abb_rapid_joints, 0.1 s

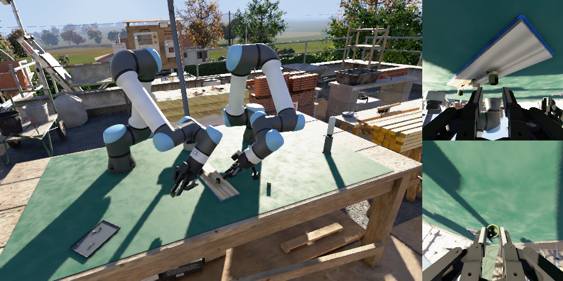R joints 28 23 110 114 127 92, 497 -197 78, 7 -65 -75, 86 43 -29, 19. L joints 12 26 103 102 53 51, 483 41 80, -48 -51 -71, 73 -68 -1, 31. Camera 1313 -317 676, -85 29 -43, 35 94 -5
T_ROB_R: MoveAbsJ [28.4,23.0,109.5,114.5,127.3,92.3], vmax, fine, tool0;
T_ROB_R: g_MoveTo 19.4;
T_ROB_L: MoveAbsJ [12.4,26.5,102.6,101.8,52.7,50.5], vmax, fine, tool0;
T_ROB_L: g_MoveTo 31.5;

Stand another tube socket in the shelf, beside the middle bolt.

T_ROB_R: MoveAbsJ [30.0,23.1,106.0,107.2,122.1,80.3], vmax, fine, tool0;
T_ROB_R: g_MoveTo 0.5;
T_ROB_L: MoveAbsJ [9.5,25.4,101.5,97.5,54.1,47.2], vmax, fine, tool0;
